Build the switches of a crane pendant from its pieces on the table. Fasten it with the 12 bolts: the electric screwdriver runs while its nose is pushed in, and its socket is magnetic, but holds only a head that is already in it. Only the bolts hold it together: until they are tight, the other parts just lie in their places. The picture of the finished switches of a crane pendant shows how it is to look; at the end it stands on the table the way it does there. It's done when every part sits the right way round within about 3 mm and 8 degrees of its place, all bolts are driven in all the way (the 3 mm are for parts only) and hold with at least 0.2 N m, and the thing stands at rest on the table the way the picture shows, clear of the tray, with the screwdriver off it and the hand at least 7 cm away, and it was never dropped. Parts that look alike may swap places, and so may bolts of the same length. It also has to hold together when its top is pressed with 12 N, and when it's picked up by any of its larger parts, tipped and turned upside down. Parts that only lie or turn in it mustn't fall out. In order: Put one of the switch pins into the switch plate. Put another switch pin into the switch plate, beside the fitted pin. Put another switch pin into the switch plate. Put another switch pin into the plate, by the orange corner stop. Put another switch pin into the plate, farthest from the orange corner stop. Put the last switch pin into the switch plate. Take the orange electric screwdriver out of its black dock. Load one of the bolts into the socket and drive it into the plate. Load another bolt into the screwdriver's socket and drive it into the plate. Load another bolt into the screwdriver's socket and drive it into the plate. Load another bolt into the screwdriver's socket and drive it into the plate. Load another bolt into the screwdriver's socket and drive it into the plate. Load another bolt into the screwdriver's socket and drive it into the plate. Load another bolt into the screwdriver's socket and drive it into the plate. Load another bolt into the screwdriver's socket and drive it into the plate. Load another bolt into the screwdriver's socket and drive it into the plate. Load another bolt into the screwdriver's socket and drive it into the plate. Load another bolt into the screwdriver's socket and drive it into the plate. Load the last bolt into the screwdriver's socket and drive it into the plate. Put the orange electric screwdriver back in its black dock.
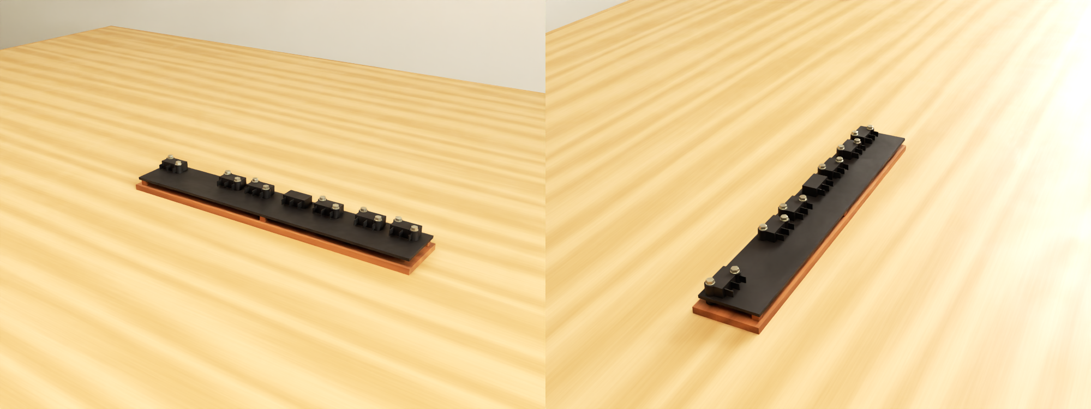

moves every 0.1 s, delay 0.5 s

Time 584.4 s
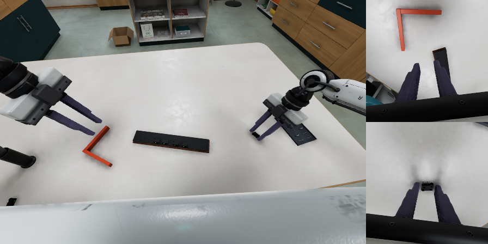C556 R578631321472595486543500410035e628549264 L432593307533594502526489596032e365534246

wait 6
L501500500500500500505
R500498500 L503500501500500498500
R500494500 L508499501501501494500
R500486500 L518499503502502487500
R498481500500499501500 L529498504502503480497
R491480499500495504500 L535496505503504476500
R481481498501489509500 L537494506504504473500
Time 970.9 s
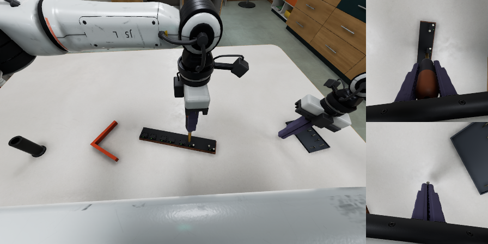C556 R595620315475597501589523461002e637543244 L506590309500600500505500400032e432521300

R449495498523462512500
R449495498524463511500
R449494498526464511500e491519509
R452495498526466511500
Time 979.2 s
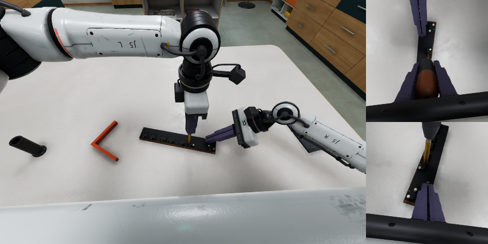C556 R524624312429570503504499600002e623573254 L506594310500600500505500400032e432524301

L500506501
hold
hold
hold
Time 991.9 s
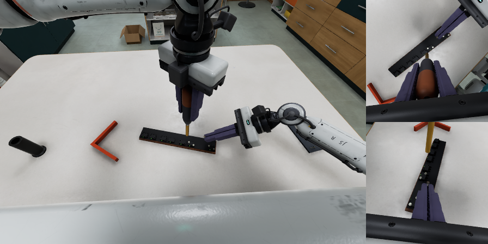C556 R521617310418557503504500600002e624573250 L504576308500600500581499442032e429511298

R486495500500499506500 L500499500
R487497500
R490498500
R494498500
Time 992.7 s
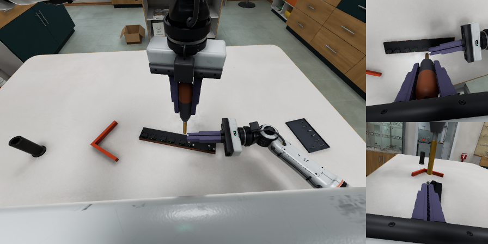C556 R503610308401510503503501600002e609592242 L502573308500600500599500487032e428507296

hold
hold
hold
hold
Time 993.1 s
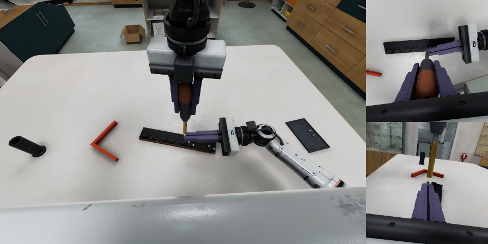C556 R501610308401510503503501600002e609592243 L502573308500600500599500487032e428507296

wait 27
L500500499
L500501499
L500503500
L500505500
L500505500
L500504500
L500502500
L500501499
L500500499500506500500
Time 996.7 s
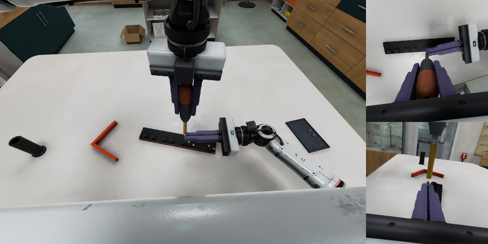C556 R502610308401511503503501600002e609592243 L502573308500600500599500487032e428508296

L500500500500515500500
L500500500500527500500
L500500500500541500500
L501499499500549500500
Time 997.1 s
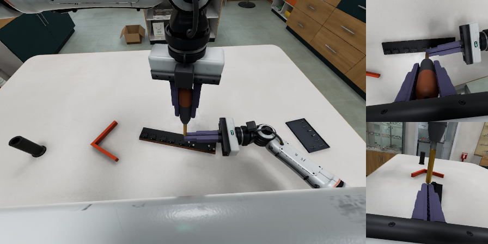C556 R501610308401511503503501600002e609592243 L502576308500600500599500487032e428509297

L501499499500552500500e502506502
L501499499499551500500
L500499499499548500500
L500500499500537500500
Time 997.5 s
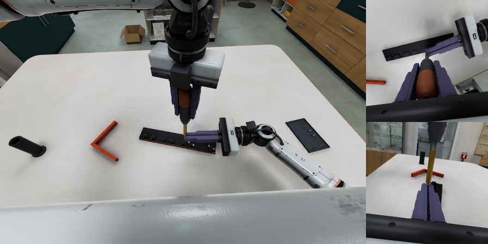C556 R501610308401511503503501600002e609592243 L502576308500600500596500471032e428510297

L500500499500522500500
L500500500499510500500
L500500500499504500500
hold
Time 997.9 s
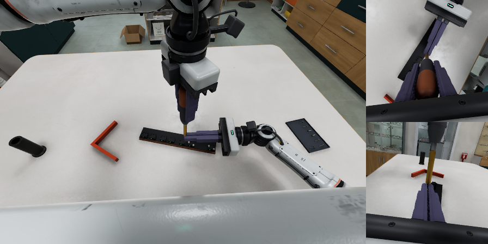C556 R502610308401511503503500600001e609592243 L502576308500600500543500410032e428514298

hold
hold
hold
hold
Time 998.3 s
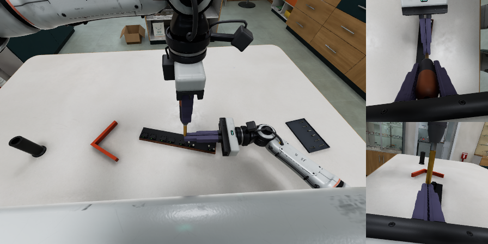C556 R502610308401511503503501600001e609592243 L502577308500600500506500400032e428516298

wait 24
R500499500500501501514
R500499500500501501511
R500499500500500500500
hold
hold
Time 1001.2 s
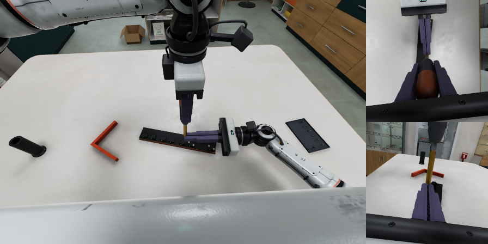C556 R502610308401511503503501600002e609592243 L502577308500600500505500400032e428516298

hold
hold
R503501500
R507500499
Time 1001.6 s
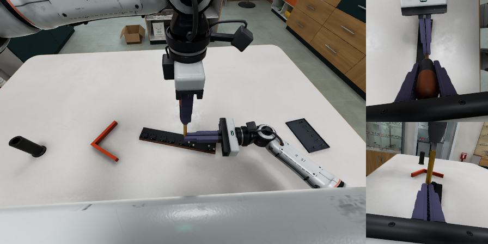C556 R501610308401511504504500600010e609592243 L502577308500600500505500400032e428516298

R514499499
R521498499499500500500
R528498499493501497500 L501500500
R532500499484502493500 L501502500
R539502499475505488500 L500509499
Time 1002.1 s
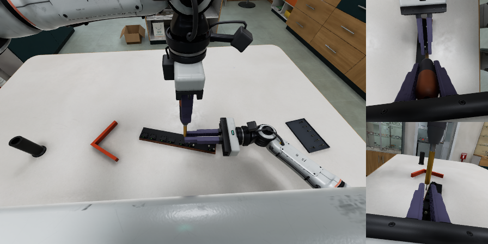C556 R502610308401511504504500600013e609592243 L502577308500600499505499400032e428516299

R546504499468508484500 L499516500
R550506499465511483500 L499520500
R550506500464513483500 L500520499
R551505500465516483500 L500514500
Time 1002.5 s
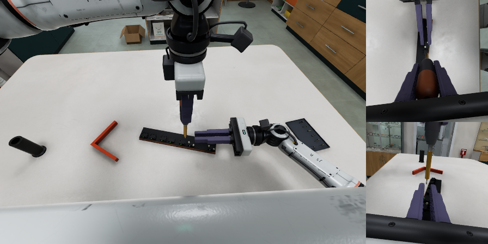C556 R511609308401513504505505600013e614588240 L502577308500600499505499400032e428516299

R552504501466519482496 L500507500
R553504500468521482500 L500502500
R554503499470524482500
R555503498471526482504
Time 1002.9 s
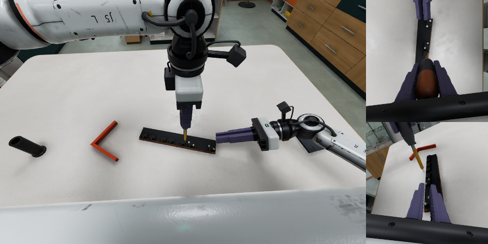C556 R533612308408540504526550583013e629568241 L502585308500600499505499400032e428519299

R556503497473528482500
R556503497475530481500
R555502497478531481500
R555502499481532482500
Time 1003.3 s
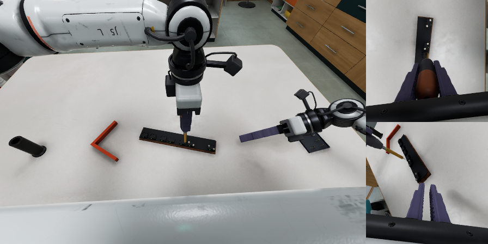C556 R557613308424565503561570537013e637547241 L502588308500600499505499400032e428522299

R555504499482534482500
R555504500485536481500
R555502500488536480500
R554501499491536481500
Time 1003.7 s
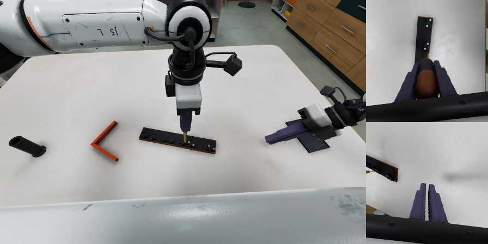C556 R581614306446584502582553479007e638531238 L502588308500600499505499400032e428522299

R551501499494535482500
R540504499496528486500
R525509499498518491500
R513515499500509494500 L500500500
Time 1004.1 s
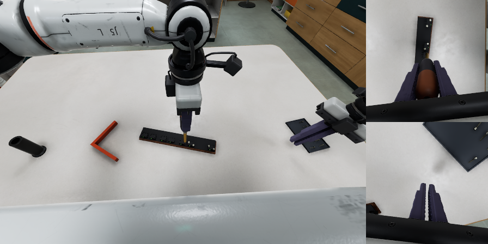C556 R606616306473596501567520428007e638523237 L502588308500600499505499400032e428522299

R505518500500503497500
R501515500
R500510500
R500505500
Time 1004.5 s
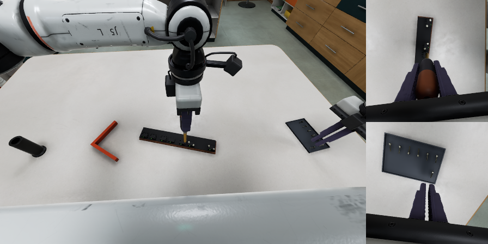C556 R624616306495600500533502406007e637519238 L502588308500600499505499400032e428522300

hold
hold
hold
hold
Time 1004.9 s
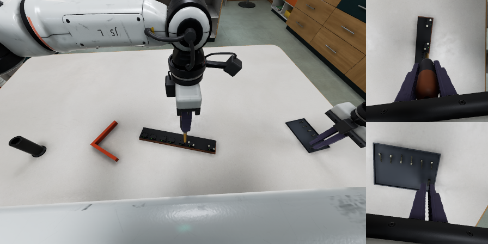C556 R628623306500600499525499403007e638524238 L502588308500600499505499400032e428522299

hold
hold
hold
hold
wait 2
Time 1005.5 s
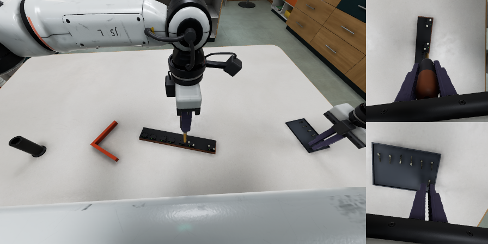C556 R628624306500600500525500403007e638525239 L502588308500600499505499400032e428522299

hold
hold
hold
hold
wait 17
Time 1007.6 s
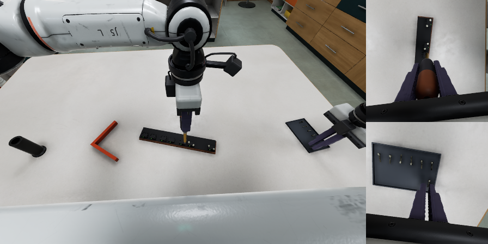C556 R628624306500600500525500403007e638525239 L502588308500600499505499400032e428522299

hold
hold
hold
hold
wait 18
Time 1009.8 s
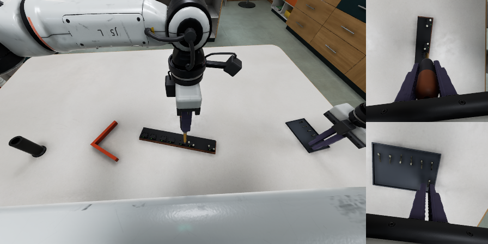C556 R628624306500600500525500403007e638525239 L502588308500600499505499400032e428522299

hold
hold
hold
hold
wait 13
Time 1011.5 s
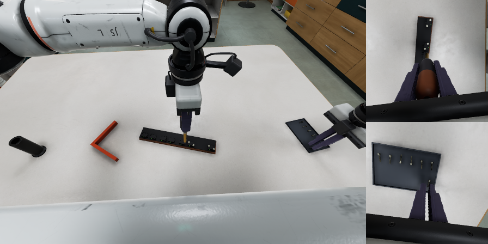C556 R628624306500600500525500403007e638525239 L502588308500600499505499400032e428522299

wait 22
L500500500
L500501500
L499502500
hold
L500500500
L500500500
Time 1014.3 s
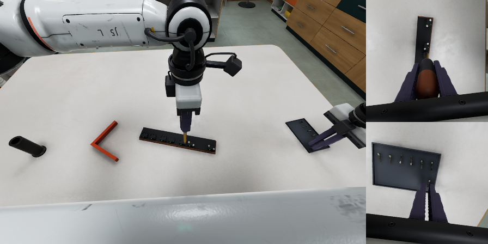C556 R628624306500600500525500403007e638525239 L502588308500600499505499400032e428522299

hold
L500500500
hold
hold
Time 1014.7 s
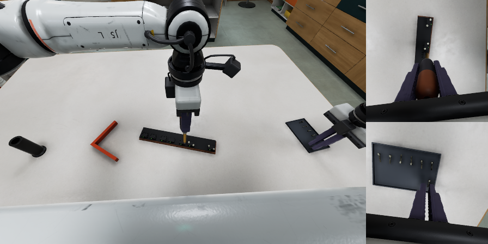C556 R628624306500600500525500403007e638525239 L502589308500600499505499400032e427522299

hold
hold
L500500500
hold
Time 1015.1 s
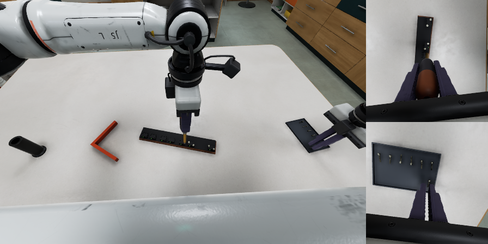C556 R628624306500600500525500403007e638525239 L502590308500600499505499400032e427523300

hold
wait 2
L500500500
hold
L500500500
